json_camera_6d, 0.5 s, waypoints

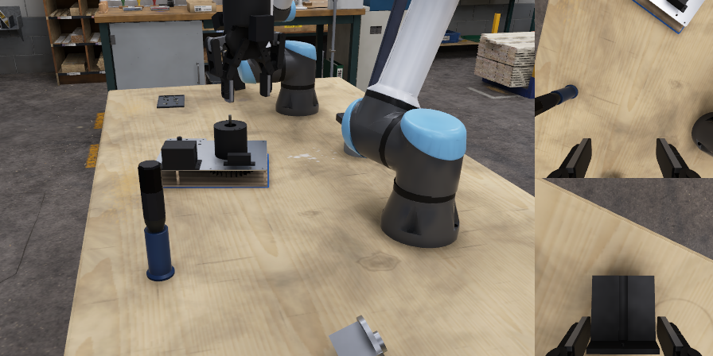R -115 -421 1984, -3 89 45, 78 -26 57, 65. L -33 -151 836, -1 91 40, 83 -22 51, 64. Camera 510, 0 -91 -41
{"right": {"position": [-0.115, -0.421, 1.984], "rotation": [-0.621, -0.369, 0.692, 0.784, -0.257, 0.566], "gripper": 0.065}, "left": {"position": [-0.033, -0.151, 0.836], "rotation": [-0.555, -0.340, 0.759, 0.832, -0.218, 0.511], "gripper": 0.064}}

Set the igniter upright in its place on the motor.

{"right": {"position": [-0.115, -0.416, 1.987], "rotation": [-0.621, -0.372, 0.690, 0.784, -0.258, 0.565], "gripper": 0.065}, "left": {"position": [-0.034, -0.151, 0.836], "rotation": [-0.555, -0.340, 0.759, 0.832, -0.218, 0.511], "gripper": 0.064}}
